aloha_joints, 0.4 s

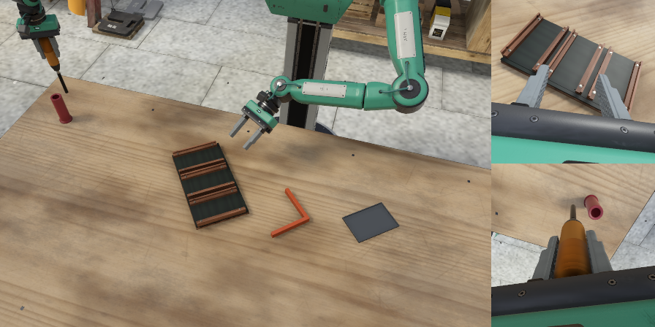R joints 66 78 -60 67 -97 94 -42, 528 -736 316, 0 1 -100, 51 -86 0, 33. L joints 57 20 -98 106 -3 -58 -100, 555 -91 149, 71 -46 -53, -54 -84 0, 60. Torso joints 736. Base. Camera 1411 192 1122, -61 -19 -77, -30 95 0
[0.998, 0.356, -1.705, 1.851, -0.052, -1.016, -1.747, 0.54, 1.151, 1.363, -1.050, 1.177, -1.685, 1.636, -0.741, 0.30, 0.736, 0.000, 0.000, 0.000]

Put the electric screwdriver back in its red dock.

[0.998, 0.357, -1.705, 1.852, -0.053, -1.015, -1.746, 0.54, 1.178, 1.314, -1.042, 0.963, -1.730, 1.633, -0.911, 0.21, 0.736, 0.000, 0.000, 0.000]
